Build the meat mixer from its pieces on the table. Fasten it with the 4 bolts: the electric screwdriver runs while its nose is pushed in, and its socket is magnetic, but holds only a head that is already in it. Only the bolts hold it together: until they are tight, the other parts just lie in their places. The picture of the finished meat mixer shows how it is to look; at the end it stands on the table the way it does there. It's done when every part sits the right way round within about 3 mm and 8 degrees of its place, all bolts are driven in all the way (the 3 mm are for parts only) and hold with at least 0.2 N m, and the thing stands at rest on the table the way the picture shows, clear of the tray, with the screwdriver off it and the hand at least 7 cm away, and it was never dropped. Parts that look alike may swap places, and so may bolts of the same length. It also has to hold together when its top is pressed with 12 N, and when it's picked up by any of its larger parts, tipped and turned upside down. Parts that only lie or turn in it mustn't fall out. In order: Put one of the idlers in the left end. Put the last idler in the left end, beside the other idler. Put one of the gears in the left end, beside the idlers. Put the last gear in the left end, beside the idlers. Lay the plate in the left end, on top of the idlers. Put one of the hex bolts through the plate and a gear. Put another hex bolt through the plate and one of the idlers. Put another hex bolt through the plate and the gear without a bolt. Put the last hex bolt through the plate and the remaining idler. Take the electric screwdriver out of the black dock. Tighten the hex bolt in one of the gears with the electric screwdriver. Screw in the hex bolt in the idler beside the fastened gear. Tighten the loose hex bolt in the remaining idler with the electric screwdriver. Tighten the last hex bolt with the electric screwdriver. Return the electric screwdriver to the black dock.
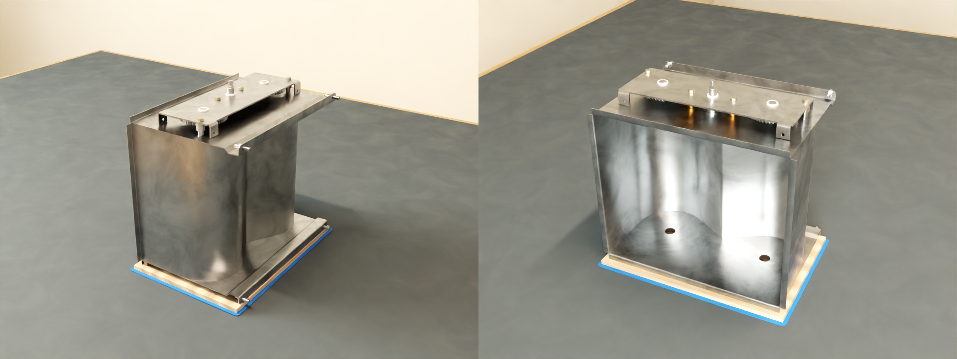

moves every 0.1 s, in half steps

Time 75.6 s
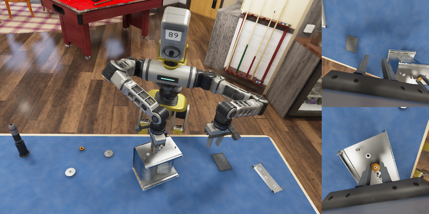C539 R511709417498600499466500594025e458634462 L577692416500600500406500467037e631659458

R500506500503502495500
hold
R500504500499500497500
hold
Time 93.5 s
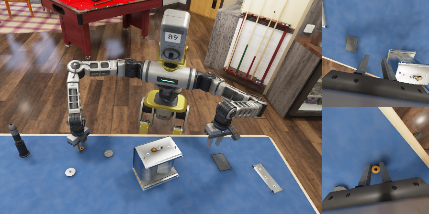C539 R412753447501600500549500587025e398665509 L576691416499600500405499468037e630662457

R522468498501500489500 L474482506503504515500e499484502
R540452497500502479500 L454476509506506526500
R558438498502502467500 L439472512508508539500
R574428497503502456500e498486508 L428474515511508547500
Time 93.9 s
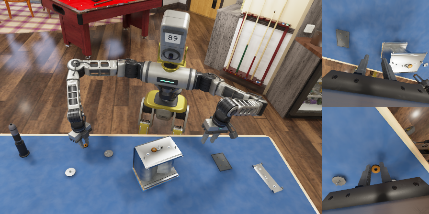C539 R420744446515599501549492587025e398664512 L568687418482598504406484471037e630660457

R584424496506502448500 L425478516514506553500
R587426495507502445500 L421478518515504556500
R589428496508502443500 L422480517518502555500
R586426497510504444500 L423480515520500554500e497544496
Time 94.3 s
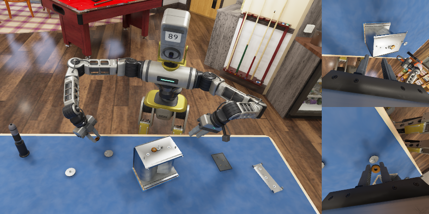C539 R438728445551586504543470585025e398663512 L551682422446583515418451471037e630665457

R586426497512504445500e503502486 L425480516523496554500
R585428494515504444500 L427480517523494554500e499546502
R587428495516506445500e505498478 L428476515524490552500
R583434498518506446500 L431484514527488551500
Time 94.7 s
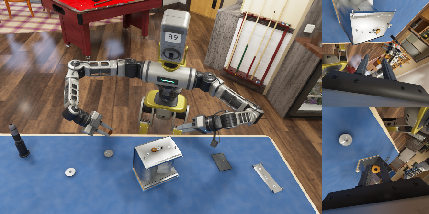C539 R457712445581558510529446579025e399665509 L536678425418553524443430457037e630674457

R582428497517506448500 L431478513528488549500
R579432498520504447500 L436484513529486548500
R576430494522504448500 L438482509529486543500
R575432493523504449500 L443486508525486537500
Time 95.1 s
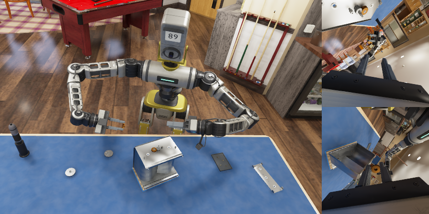C539 R474697444597522513507429570025e400667504 L522673427404516522473427438037e628684459

R574430495525506450500e509516475 L453490506518490526500
R571430496525506450500 L467494507509494516500
R569430495527504451500 L480496503506496510500
R568430492528504449500 L492498502503498504500
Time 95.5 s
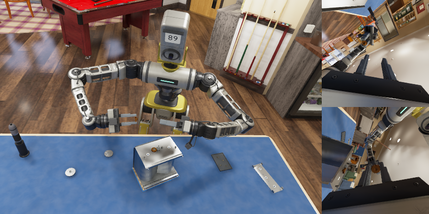C539 R489682443598484510481419555025e403672499 L514672428402501518487430430037e625691458

R568434492528504449500
R568434492529502452500
R561438492527502455500e527534463
R554446493525502459500
